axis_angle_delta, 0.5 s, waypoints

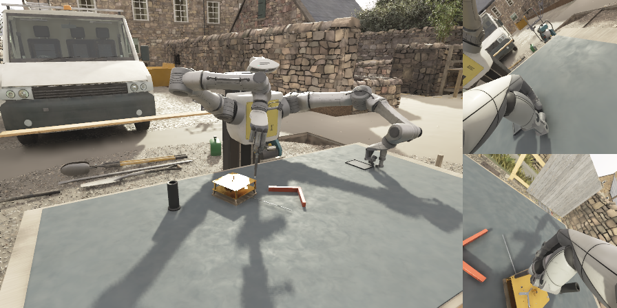R 582 -324 195, -6 -16 -99, 87 -48 2, 20, tips 15 26 134, 26 63 136, 7 60 136, -12 47 60. L 611 357 6, 0 0 -100, 100 -4 0, 1, tips 18 -38 122, 19 -63 124, 7 -47 80, -11 -44 71. Base. Camera 1468 -893 549, -84 43 -33, 46 89 -1

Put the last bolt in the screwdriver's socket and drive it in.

right position: 0.1 -0.1 -1.0; gripper: 0.5; thumb: 0.7 2.8 -0.9; index: -0.3 -1.4 -0.6; middle: -0.1 -1.3 -0.6; ring: 0.0 -0.1 0.0
left position: 0.0 -0.1 -0.1; rotation: 0.40 -0.54 0.74 0.1; gripper: 0.2; thumb: 0.0 0.0 0.0; index: -0.1 0.0 0.0; middle: 0.0 0.0 0.0; ring: 0.0 0.0 0.0
base: 0.0 0.0 0.0
